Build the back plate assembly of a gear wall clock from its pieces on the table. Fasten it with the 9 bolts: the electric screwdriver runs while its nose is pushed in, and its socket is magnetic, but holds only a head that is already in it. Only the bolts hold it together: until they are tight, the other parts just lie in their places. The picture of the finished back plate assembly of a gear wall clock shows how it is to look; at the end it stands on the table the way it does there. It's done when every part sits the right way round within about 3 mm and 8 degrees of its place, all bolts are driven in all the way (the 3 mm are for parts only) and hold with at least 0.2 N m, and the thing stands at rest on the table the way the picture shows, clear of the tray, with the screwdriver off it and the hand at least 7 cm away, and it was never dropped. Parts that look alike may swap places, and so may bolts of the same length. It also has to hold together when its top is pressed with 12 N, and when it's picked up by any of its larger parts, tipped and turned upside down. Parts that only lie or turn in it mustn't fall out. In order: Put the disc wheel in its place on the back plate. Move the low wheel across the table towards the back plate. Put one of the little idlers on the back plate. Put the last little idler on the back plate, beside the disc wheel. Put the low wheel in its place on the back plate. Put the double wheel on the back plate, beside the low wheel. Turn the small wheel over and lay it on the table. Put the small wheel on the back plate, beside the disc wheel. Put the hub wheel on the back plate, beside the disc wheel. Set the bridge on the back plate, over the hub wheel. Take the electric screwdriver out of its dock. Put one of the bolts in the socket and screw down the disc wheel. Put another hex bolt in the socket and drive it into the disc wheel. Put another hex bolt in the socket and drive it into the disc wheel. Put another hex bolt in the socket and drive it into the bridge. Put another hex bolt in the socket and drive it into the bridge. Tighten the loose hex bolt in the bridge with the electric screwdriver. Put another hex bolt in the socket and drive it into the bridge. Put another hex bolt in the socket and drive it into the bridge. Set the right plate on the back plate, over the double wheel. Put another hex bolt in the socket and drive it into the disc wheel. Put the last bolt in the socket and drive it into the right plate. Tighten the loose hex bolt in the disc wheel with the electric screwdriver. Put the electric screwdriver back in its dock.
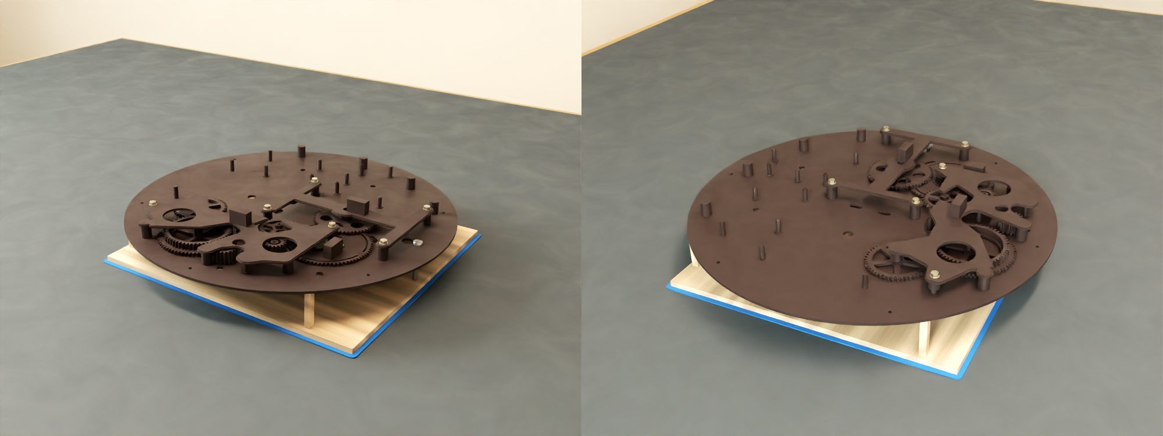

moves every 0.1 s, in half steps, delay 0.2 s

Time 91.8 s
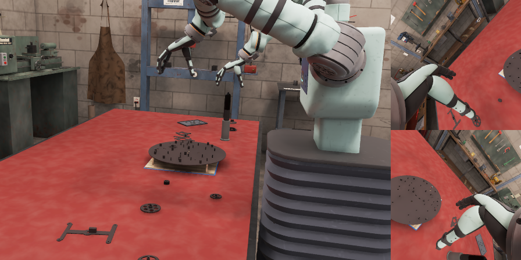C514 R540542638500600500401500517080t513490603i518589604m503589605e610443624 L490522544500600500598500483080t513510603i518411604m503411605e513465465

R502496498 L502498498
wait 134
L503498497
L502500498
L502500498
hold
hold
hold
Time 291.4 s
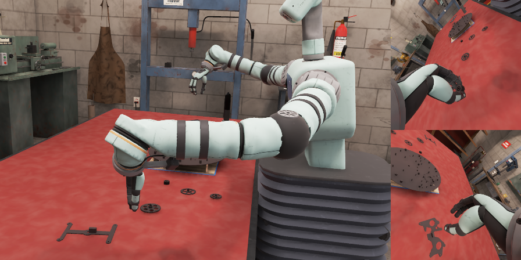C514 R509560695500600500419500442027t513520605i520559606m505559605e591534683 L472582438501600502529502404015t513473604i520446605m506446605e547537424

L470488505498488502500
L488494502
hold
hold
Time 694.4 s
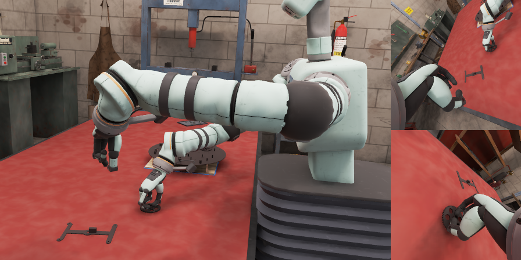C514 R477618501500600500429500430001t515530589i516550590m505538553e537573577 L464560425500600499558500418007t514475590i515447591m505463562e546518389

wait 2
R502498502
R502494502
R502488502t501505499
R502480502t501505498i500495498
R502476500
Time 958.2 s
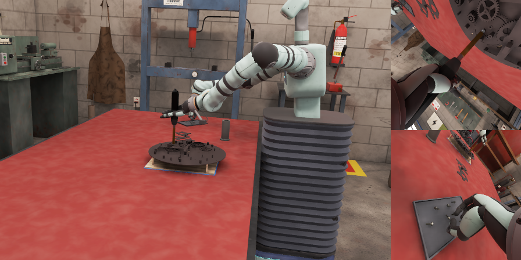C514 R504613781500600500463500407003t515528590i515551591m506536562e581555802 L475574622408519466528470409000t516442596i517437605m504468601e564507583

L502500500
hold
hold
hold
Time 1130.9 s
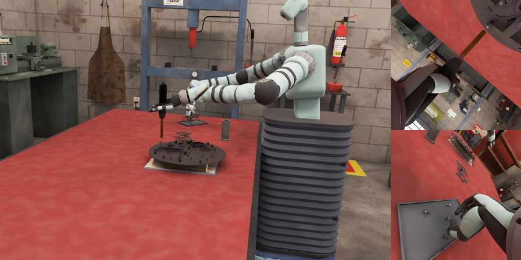C514 R499613776500600500468500405006t515526590i515553591m506537562e575551801 L465567616425516436560475424000t515442596i517438606m504468601e569539583

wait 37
Lm500504498
Li499509498
hold
hold
Li500508499
hold
hold
hold
hold
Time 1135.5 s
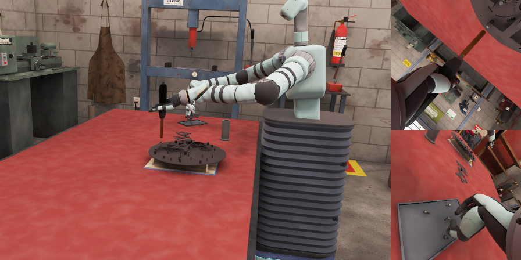C514 R499613776500600500468500405006t515526590i515553591m506537562e575551801 L465567616425516436560475424000t515442596i517438605m504468601e569539583

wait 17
R504496499
R505488491498500500500 Lm501505497
R507482481494498501500
R508486474490496504500
R508492472488494504500 Lm501506497
R507502479488494504500
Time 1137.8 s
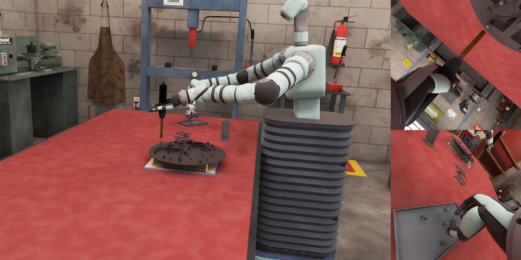C514 R500611772498600497469496405006t515526590i515553591m506537562e576551802 L465567616425516436560475424000t514442596i517438605m504468601e569539583

R506508487490496504500
R505504495 Lm501506496
hold
hold
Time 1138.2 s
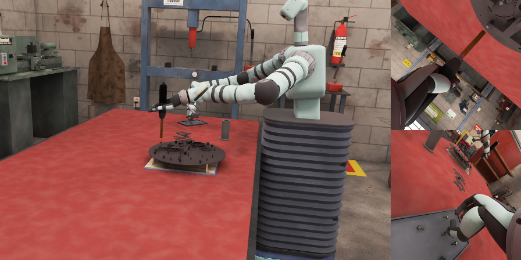C514 R501612769497599490472490404006t515526590i515553591m506537562e576553800 L465567616425516436560475424000t514442596i517438605m504468602e569539583

Lm501505497
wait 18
R504498499
R508504499
R512512496
R510514496
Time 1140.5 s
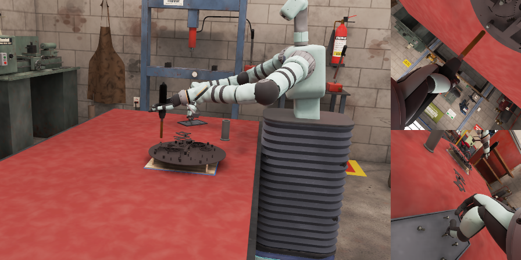C514 R501613768497599490472490404006t515526590i515553591m506537562e577554800 L465567616425516436560475424000t514442596i517438605m504469601e569539583

R508514497500500498500
R506512499
R504508501
R502504502
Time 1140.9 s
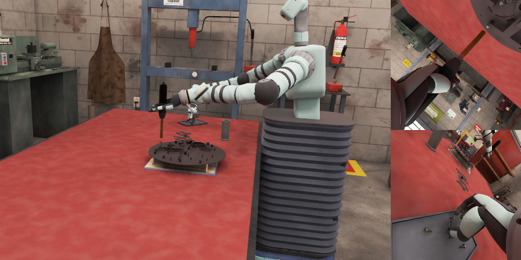C514 R502617768498599490472490404006t515526590i515553591m506537562e577556799 L465567616425516436560475424000t514442596i517438605m504469601e569539583

Rt500503500i500497500
R502500500t500502500i500498500
Rt501504499i501496499m500500498
Rt501505498i501495497m500500497
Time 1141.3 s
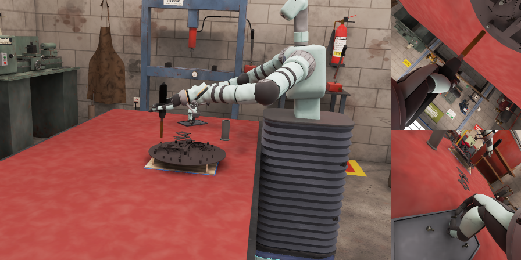C514 R502618768498599490472490404003t515528590i515552592m506537562e577556798 L465567616425516436560475424000t514442596i517438605m504469601e569539583

R504500501i501496498
R504500501m500500497
Rt500503500i500498500
R502498500i500498500m500500497
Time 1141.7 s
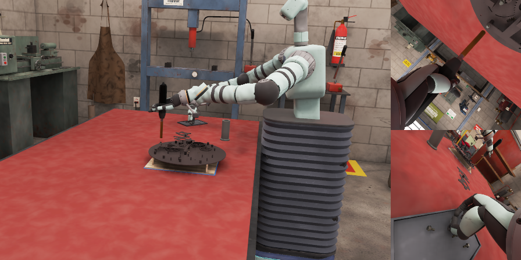C514 R502618768498599490472490404000t515532588i516547589m506537559e577556798 L465567616425516436560475424000t514442596i517438605m504469601e569539583

Rt500503500i500497500
Rm500500497
Rt500503499i500497499
Rm500500498
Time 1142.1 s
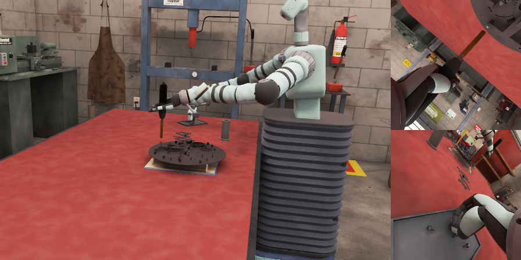C514 R502618768498599490472490404000t515534588i516546590m506537555e576556798 L465567616425516436560475424000t514442596i517438605m504469601e569539583

Rt500504499m500501498
hold
hold
Ri501496499
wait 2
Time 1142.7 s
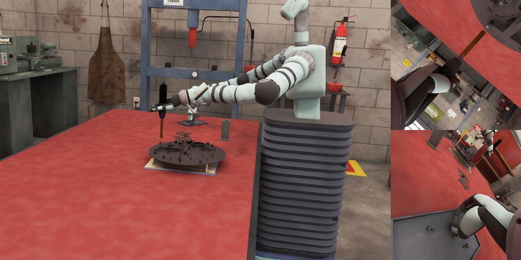C514 R502618768498599490472490404000t515534589i516546590m506538553e576556798 L465567616425516436560475424000t514442596i517438605m504469601e569539583

hold
Lt503478482
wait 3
Lt504478482
hold
Rt501504498
hold
hold
Lm500504498
R504494501 L506488509
R504486501500500502500 L512476520502502500500
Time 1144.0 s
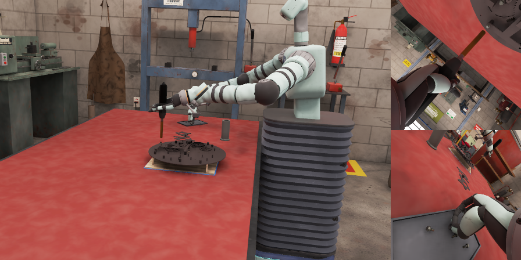C514 R502618768498599490472490404000t515534589i516545590m506538553e576556798 L465567616425516436560475424000t514442596i517438605m504469601e569539583

R508476497503494506500t501505498i500496498 L516478538506506497500
R514472488506488511500 L519490554509508492500m501505497e489494508
R521478478509480517500 L521498565513512492500
R527490467512474520500 L523500577517514491500
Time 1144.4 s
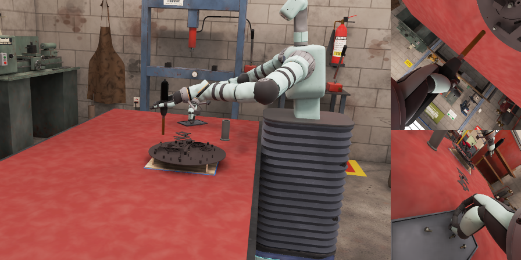C514 R503615767495600492476491403000t515534589i516545591m506538553e579555801 L467565622424519438557476422000t515442596i517438605m504468602e567538583

R530496459512472524500 L524504581516516489500
R531496454511472527500 L522506582516516487500
R533496454509470529500 L520506584516516487500m501506497
R533498454507468529500 L520506584516516489500
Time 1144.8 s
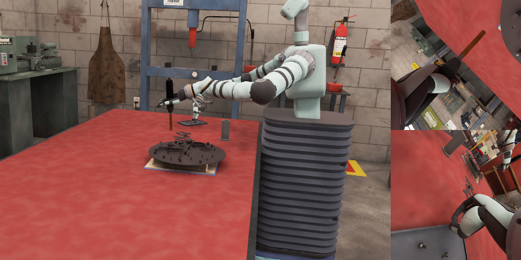C514 R508613759479598499496498400000t515534589i516545591m506538553e584557805 L471566639419531450547481414000t514442596i517438605m504468602e564541587

R533500454505470528500 L520504586516516489500m501506496
R531500456503470528500 L520504586516516489500
R528498461500472526500 L521506588516516489500
R526498463498476525500 L521510592516516489500m501505497e470514539
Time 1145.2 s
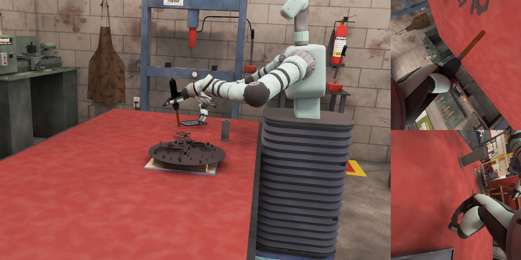C514 R514613749458591496519505402000t515534589i516545591m506538553e589561806 L475569658417543464535489407000t515442596i517438605m504468601e559545593

R525498467498478523500 L522510594516516489500
R522498472497480519500 L521510592516516487500
R518498477497482517500 L519514588516518487500
R517502479496486515500 L518524584516518489500
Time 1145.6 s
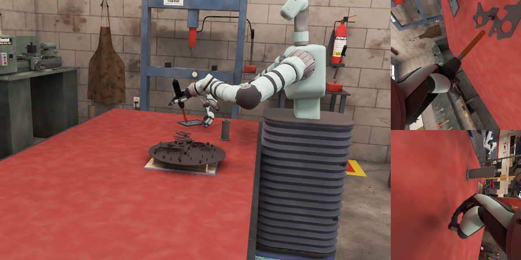C514 R518613741444582487535509407000t515534589i516545591m506538553e594566806 L479572679418553479523498403000t515442596i517438605m504469601e554549602

R512504486498488511500 L520532582516516489500
R507508493499492506500 L520534582516516489500
R505508495498496502500 L520534582514516489500
R504506497 L521534576512514490500
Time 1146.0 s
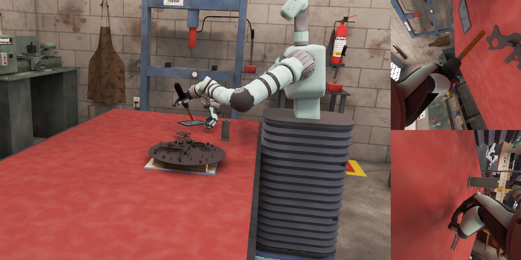C514 R521614737438576479544511411000t515534589i516545591m506538553e596569805 L483579698421561496511508401000t515442596i517438605m504469601e551555613

R504506499 L523532565513512492500
R504506501 L525534551511510494500
R502506502 L527532538507506495500
R502504500 L527528528
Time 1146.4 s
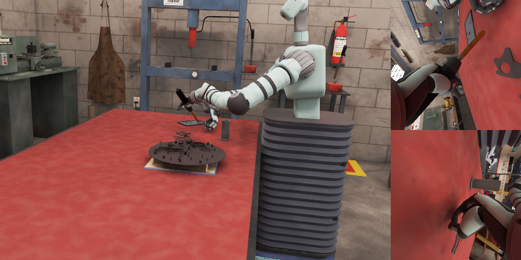C514 R521617736438575478545511411000t515534589i516545591m506538553e597570804 L487588715426566509502517401000t515442596i517438605m504469601e550560622

R502500498 L526524520
L518520513
L511512506500502500500m500504498
hold
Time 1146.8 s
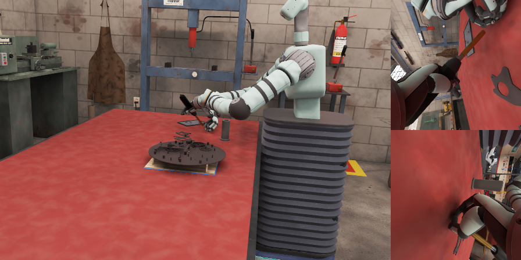C514 R521618736438575478545511411000t516534589i516545591m506538553e597570804 L492595721427567512501519402000t515442596i517438605m504469601e553566627

L502496498500500500500
Rt500505497 Lm501505497
hold
hold
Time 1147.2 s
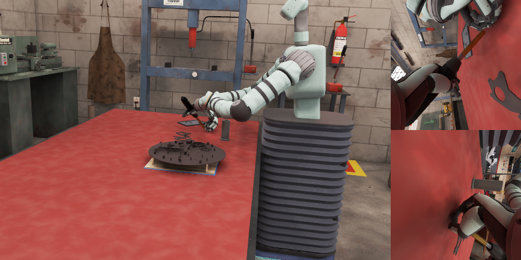C514 R521618736438575478545511411000t515534589i516545591m506538553e597570804 L493596722427567512500519402000t515442596i517438605m504468602e554566627

hold
hold
hold
hold
hold
hold
hold
hold
hold
hold
hold
Lm501506496
hold
hold
Lm501505497
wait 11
L506500499
L510504496
L510504498i500508499
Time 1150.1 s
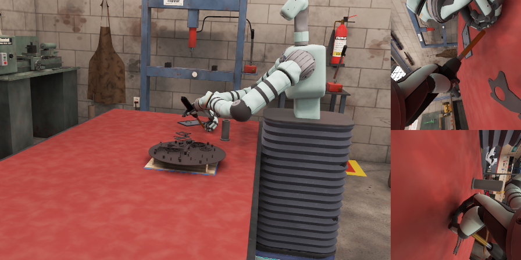C514 R521618736438575478545511411000t515534589i516545591m506538553e597570804 L493596722427567512500518402000t515442596i517438605m504469601e554566627

L508502501
L504500501
hold
hold
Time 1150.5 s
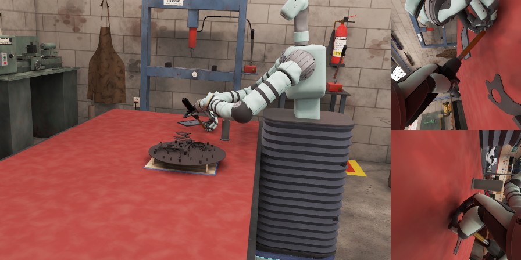C514 R521618736438575478545511411000t515534589i516545591m506538553e597570804 L494598722427567512500519402000t515442596i517438605m504469601e555568627

hold
Lm500504498
hold
hold
Rt500506497 Lt503478481
hold
hold
Lt503479482i500509499m501505497
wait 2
Ri500496499
hold
Lt503479483m501506497
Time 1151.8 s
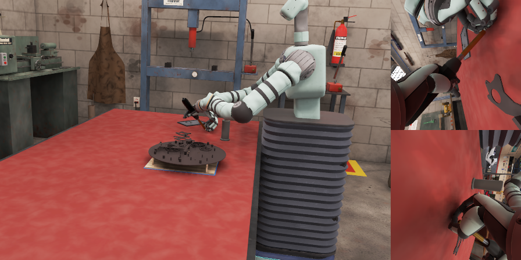C514 R521618736438575478545511411000t515534589i516545591m506538553e597570804 L494598722427567512500519402000t514441595i518438606m504468601e555567627

Ri501497498
hold
hold
Lm501506496
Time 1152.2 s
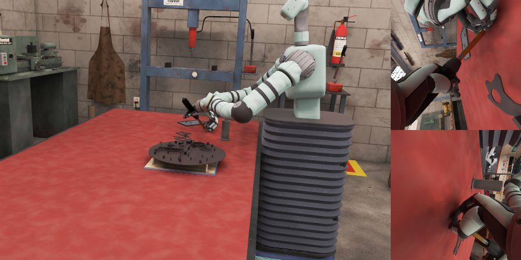C514 R521617736438575478545511411000t515534590i516545591m506538553e597570804 L494598722427567512500519402000t514442596i518438606m504468602e555567627

L504496499
hold
Lm501505497
Lt504478482
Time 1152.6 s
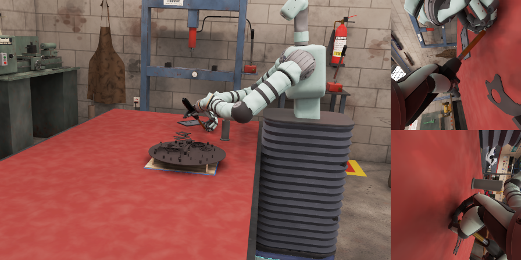C514 R521617736438575478545511411000t515535590i516545591m506538553e597570804 L494598722427567512500519402000t514442596i518438606m504469601e555568627

hold
Rt501507496i501495498
Rt501511493i501492496m500500501
Rt502512491i502490494
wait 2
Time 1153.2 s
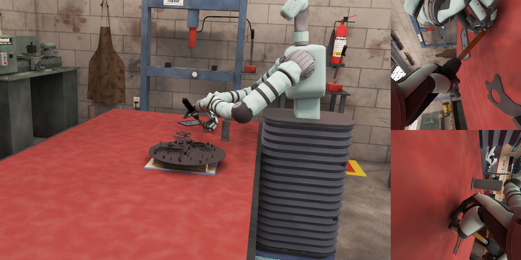C514 R521617736438575478545511411000t515535590i516545591m506538553e597570804 L494598722427567512500519402000t515442596i518438606m504469601e555568627

Rm500500499
hold
R502498500
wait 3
L502498502
L504500501
L506500501
